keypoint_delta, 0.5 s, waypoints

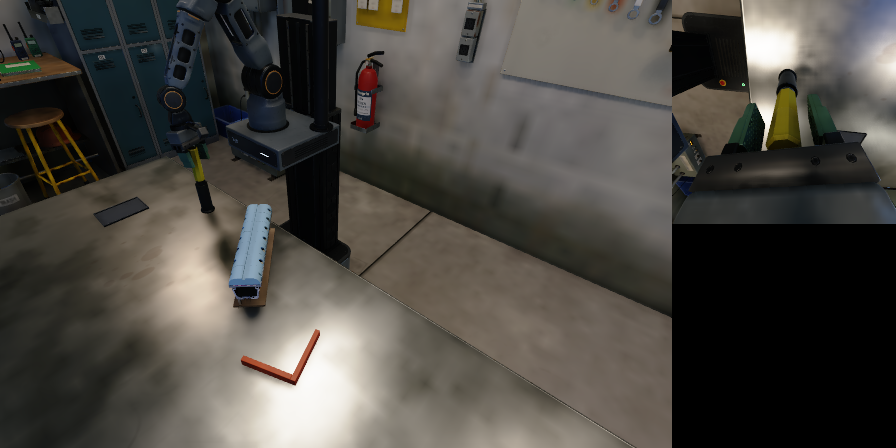R -433 519 979, 18 98 -9, -44 0 -90, 55. Base. Camera 1476, 1 62 79, 100 -2 0

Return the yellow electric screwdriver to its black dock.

R500462501 B500500500
